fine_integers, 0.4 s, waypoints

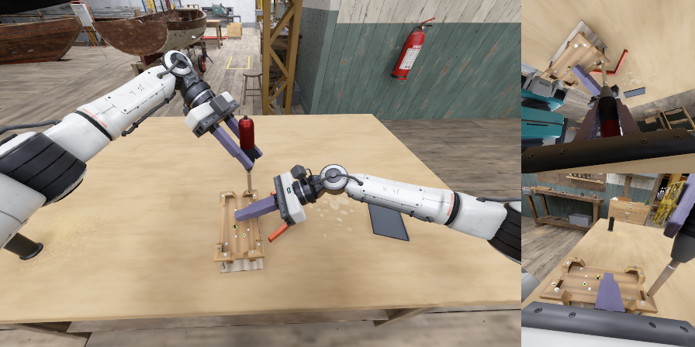R 446 42 847, -5 89 -46, 100 5 0, 0. L 522 6 983, -36 -63 -69, 87 -50 0, 36. Base. Camera 152 -3 1276, 73 -2 -68, -3 -100 0
44560,4213,84659,-15000,-15849,-9200,0,52201,577,98321,22271,12872,-9597,3604,0,0,0

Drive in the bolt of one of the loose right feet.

44485,4111,84075,-15092,-15932,-9078,0,52158,599,98013,22271,12867,-9600,0,0,1,4
